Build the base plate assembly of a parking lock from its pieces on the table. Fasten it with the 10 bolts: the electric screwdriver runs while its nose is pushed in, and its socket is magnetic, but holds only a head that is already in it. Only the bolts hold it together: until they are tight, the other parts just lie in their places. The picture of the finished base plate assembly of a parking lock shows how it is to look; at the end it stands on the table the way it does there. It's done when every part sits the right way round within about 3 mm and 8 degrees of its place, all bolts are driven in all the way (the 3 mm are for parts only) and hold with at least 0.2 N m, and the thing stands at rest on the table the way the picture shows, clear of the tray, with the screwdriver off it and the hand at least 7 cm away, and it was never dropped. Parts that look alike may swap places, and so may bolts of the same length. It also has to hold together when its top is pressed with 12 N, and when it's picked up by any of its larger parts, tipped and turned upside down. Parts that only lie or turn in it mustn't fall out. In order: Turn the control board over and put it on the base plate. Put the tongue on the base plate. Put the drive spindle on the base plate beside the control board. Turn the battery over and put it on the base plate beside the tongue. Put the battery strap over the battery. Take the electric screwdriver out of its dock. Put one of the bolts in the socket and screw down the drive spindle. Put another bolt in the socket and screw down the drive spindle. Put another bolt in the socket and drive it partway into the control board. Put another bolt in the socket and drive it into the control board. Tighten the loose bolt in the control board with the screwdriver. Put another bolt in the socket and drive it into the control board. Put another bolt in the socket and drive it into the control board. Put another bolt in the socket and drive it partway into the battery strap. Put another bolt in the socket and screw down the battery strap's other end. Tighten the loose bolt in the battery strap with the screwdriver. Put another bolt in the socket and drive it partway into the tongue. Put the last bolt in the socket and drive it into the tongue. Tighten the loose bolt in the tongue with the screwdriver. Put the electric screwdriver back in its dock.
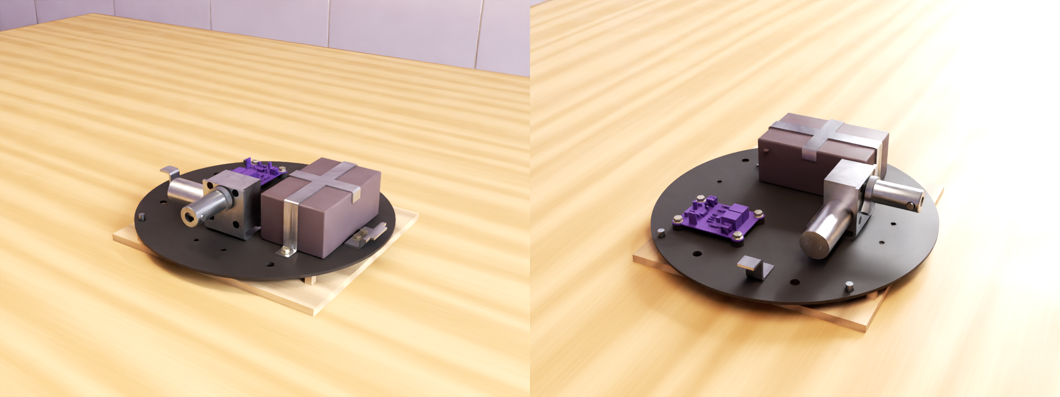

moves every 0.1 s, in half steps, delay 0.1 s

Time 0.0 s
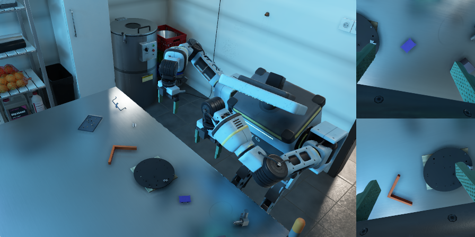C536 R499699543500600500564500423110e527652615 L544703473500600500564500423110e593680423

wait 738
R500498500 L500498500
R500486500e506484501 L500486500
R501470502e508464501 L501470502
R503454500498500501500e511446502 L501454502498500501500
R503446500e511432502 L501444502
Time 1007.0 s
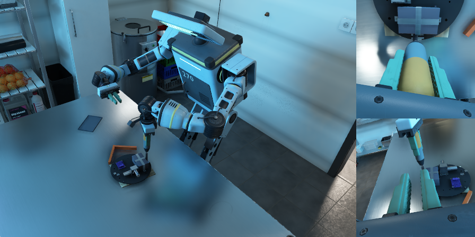C536 R433710564563519425423500436016e435713672 L475734514497600498466501594034e551687496

hold
hold
hold
hold
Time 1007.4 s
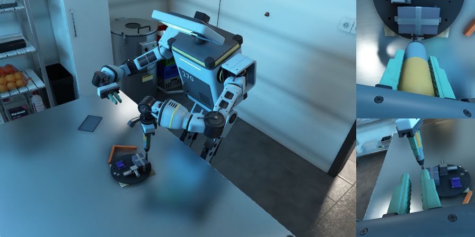C536 R433710564563519425423500436016e435713672 L475734514497600498466501594034e551687496

hold
hold
hold
hold
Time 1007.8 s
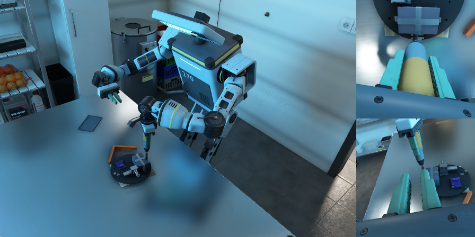C536 R433710564563519425423500436016e435713672 L475734514497600498466501594034e551687496

hold
hold
hold
hold
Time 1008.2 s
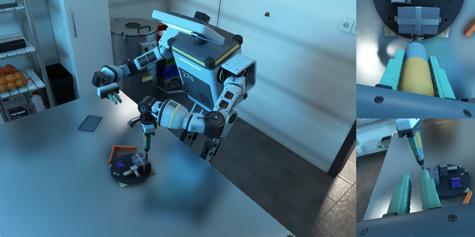C536 R433710564563519425423500436016e435713672 L475734514497600498466501594034e551687496

hold
hold
hold
hold
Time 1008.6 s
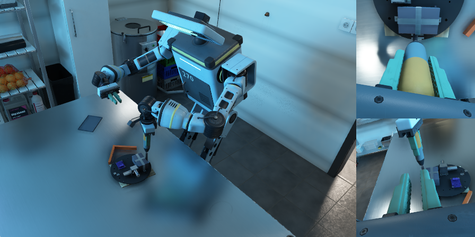C536 R433710564563519425423500436016e435713672 L475734514497600498466501594034e551687496

hold
hold
hold
hold
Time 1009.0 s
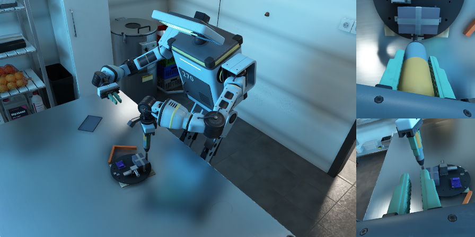C536 R433710564563519425423500436016e435713672 L475734514497600498466501594034e551687496

hold
hold
hold
hold
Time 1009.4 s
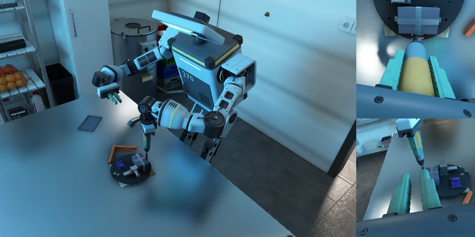C536 R433710564563519425423500436016e435713672 L475734514497600498466501594034e551687496

hold
hold
hold
hold
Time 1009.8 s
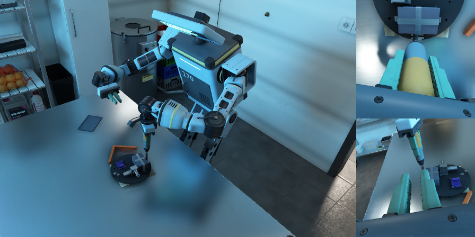C536 R433710564563519425423500436016e435713672 L475734514497600498466501594034e551687496

hold
hold
hold
hold
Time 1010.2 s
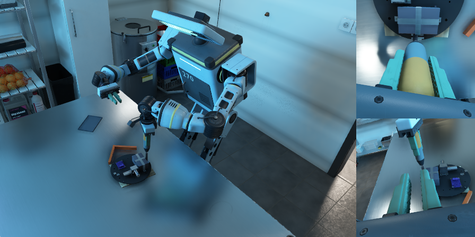C536 R433710564563519425423500436016e435713672 L475734514497600498466501594034e551687496

hold
hold
hold
hold
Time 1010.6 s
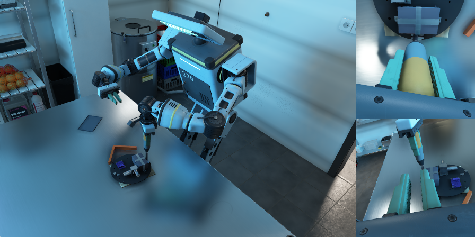C536 R433710564563519425423500436016e435713672 L475734514497600498466501594034e551687496

hold
hold
hold
hold
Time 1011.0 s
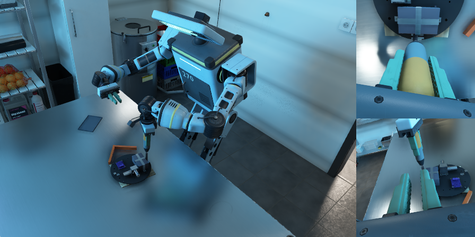C536 R433710564563519425423500436016e435713672 L475734514497600498466501594034e551687496

hold
hold
hold
hold
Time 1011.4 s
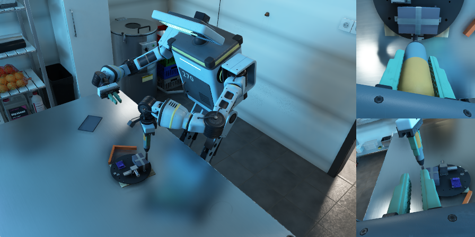C536 R433710564563519425423500436016e435713672 L475734514497600498466501594034e551687496

hold
hold
hold
hold
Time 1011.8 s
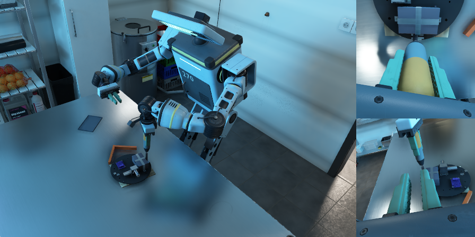C536 R433710564563519425423500436016e435713672 L475734514497600498466501594034e551687496

hold
hold
hold
hold
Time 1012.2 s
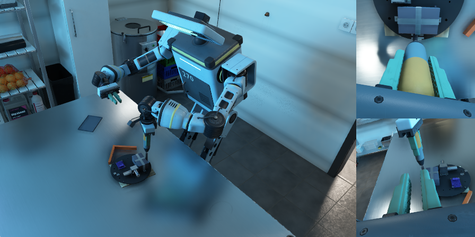C536 R433710564563519425423500436016e435713672 L475734514497600498466501594034e551687496

hold
hold
hold
hold
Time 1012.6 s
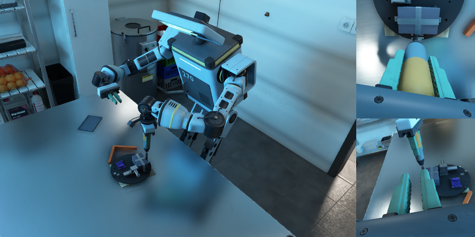C536 R433710564563519425423500436016e435713672 L475734514497600498466501594034e551687496

hold
hold
hold
hold
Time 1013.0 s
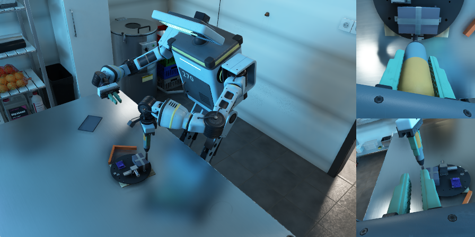C536 R433710564563519425423500436016e435713672 L475734514497600498466501594034e551687496

hold
hold
hold
hold
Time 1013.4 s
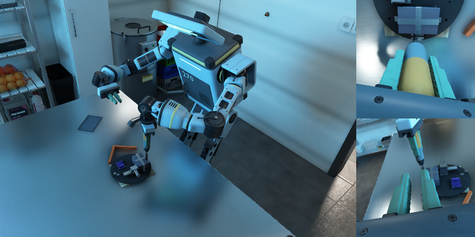C536 R433710564563519425423500436016e435713672 L475734514497600498466501594034e551687496

hold
hold
hold
hold
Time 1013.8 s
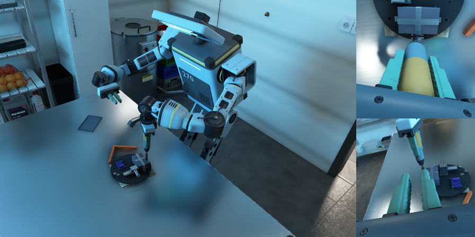C536 R433710564563519425423500436016e435713672 L475734514497600498466501594034e551687496

hold
hold
L498496501
L498494501
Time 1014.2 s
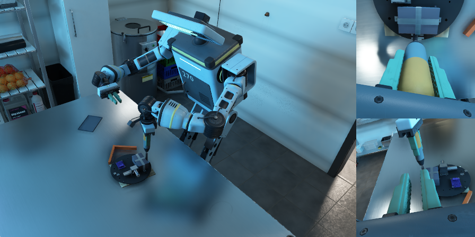C536 R433710564563519425423500436016e435713672 L475734514497600498466501594034e551687496

hold
L500492500
L500490500
L501498502
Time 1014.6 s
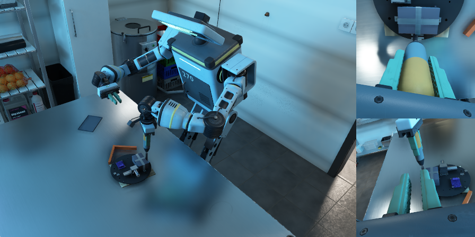C536 R433710564563519425423500436016e435713672 L475734514497600498466501594034e551687496

L498498501
hold
hold
hold
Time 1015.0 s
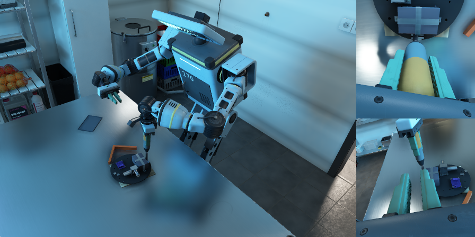C536 R433710564563519425423500436016e435713672 L475734514497600498466501594034e551687496

hold
hold
hold
hold
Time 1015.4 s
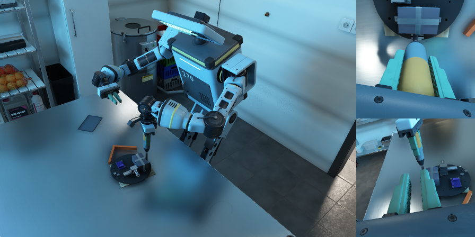C536 R433710564563519425423500436016e435713672 L475734514497600498466501594034e551687496

hold
hold
hold
hold
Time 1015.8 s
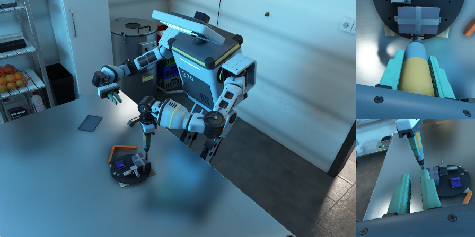C536 R433710564563519425423500436016e435713672 L475734514497600498466501594034e551687496

hold
hold
hold
hold
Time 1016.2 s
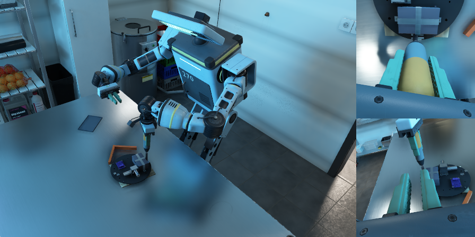C536 R433710564563519425423500436016e435713672 L475734514497600498466501594034e551687496

hold
hold
hold
hold
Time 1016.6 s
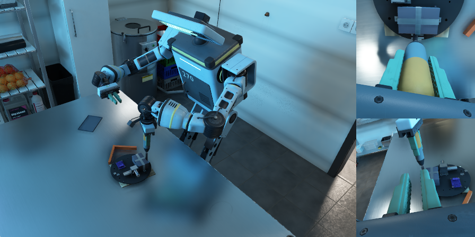C536 R433710564563519425423500436016e435713672 L475734514497600498466501594034e551687496

hold
hold
hold
hold
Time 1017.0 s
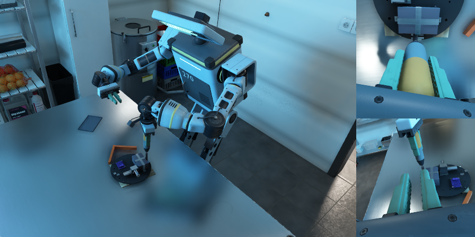C536 R433710564563519425423500436016e435713672 L475734514497600498466501594034e551687496

hold
hold
hold
hold
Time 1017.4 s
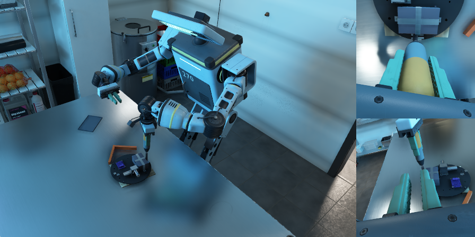C536 R433710564563519425423500436016e435713672 L475734514497600498466501594034e551687496

hold
hold
hold
hold
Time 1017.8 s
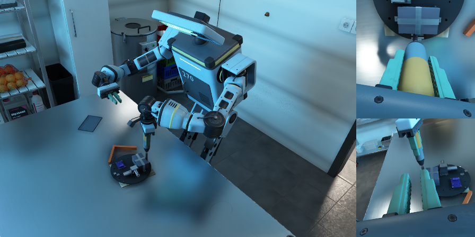C536 R433710564563519425423500436016e435713672 L475734514497600498466501594034e551687496

hold
hold
hold
hold
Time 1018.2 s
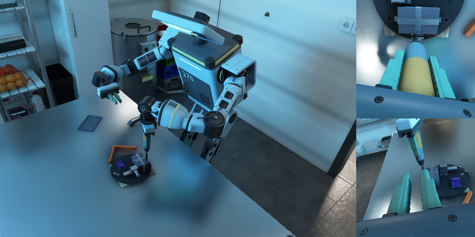C536 R433710564563519425423500436016e435713672 L475734514497600498466501594034e551687496

hold
hold
hold
hold
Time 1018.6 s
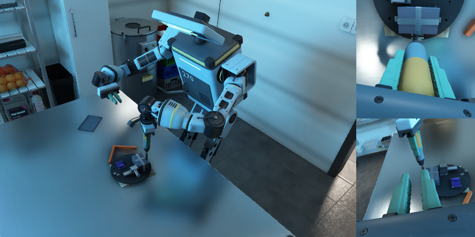C536 R433710564563519425423500436016e435713672 L475734514497600498466501594034e551687496

hold
hold
hold
hold
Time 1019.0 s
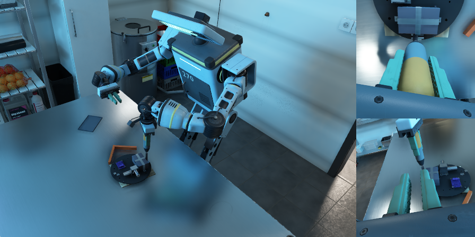C536 R433710564563519425423500436016e435713672 L475734514497600498466501594034e551687496

hold
hold
hold
hold
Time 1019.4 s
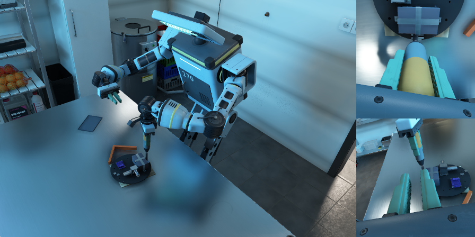C536 R433710564563519425423500436016e435713672 L475734514497600498466501594034e551687496

hold
hold
hold
hold
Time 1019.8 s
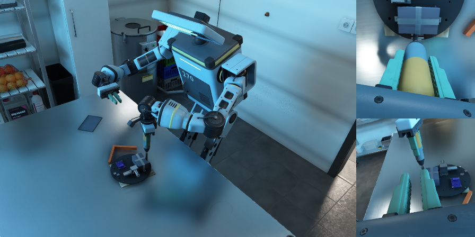C536 R433710564563519425423500436016e435713672 L475734514497600498466501594034e551687496

hold
hold
hold
hold
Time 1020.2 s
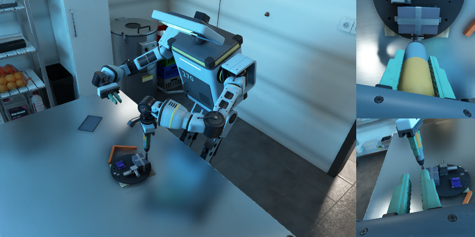C536 R433710564563519425423500436016e435713672 L475734514497600498466501594034e551687496

hold
hold
hold
hold
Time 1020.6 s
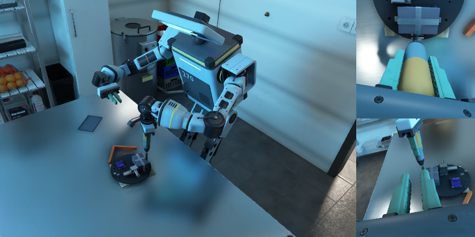C536 R433710564563519425423500436016e435713672 L475734514497600498466501594034e551687496

hold
hold
hold
hold
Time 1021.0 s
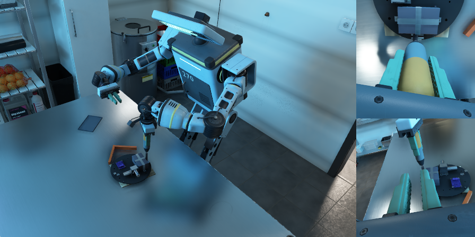C536 R433710564563519425423500436016e435713672 L475734514497600498466501594034e551687496

hold
hold
hold
hold
